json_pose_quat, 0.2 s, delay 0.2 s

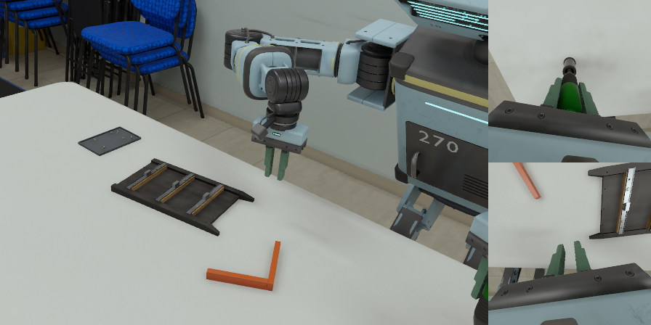R 395 -301 882, 0 -1 -100, 28 -96 1, 19. L 546 195 951, 0 0 -100, -32 -95 0, 31. Base. Camera 1216 227 1461, -69 -52 -50, -63 77 8
{"right": {"position": [0.395, -0.301, 0.882], "rotation": [0.003, 0.990, 0.141, -0.001], "gripper": 0.019}, "left": {"position": [0.546, 0.195, 0.951], "rotation": [0.002, -0.987, 0.163, -0.002], "gripper": 0.031}, "base": [0.000, 0.000, 0.000]}

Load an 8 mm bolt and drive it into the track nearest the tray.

{"left": {"position": [0.535, 0.186, 1.039], "rotation": [0.002, -0.987, 0.164, -0.001], "gripper": 0.000}}
